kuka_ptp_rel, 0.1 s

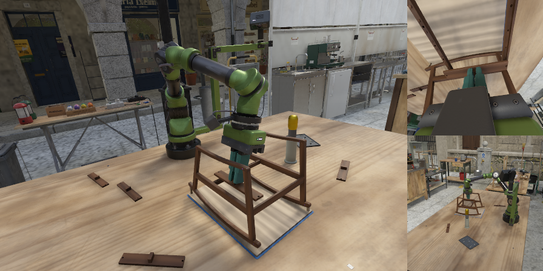R joints 26 43 42 76 -69 89 -101, 509 -60 139, 3 -24 -97, 99 11 0, 7. Camera 871 -317 416, -84 41 -35, 47 88 -9

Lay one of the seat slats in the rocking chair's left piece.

PTP_REL {A1 0.03, A2 0.04, A3 -0.02, A4 0.11, A5 0.02, A6 -0.16, A7 0.12}
GRIP(0.0)
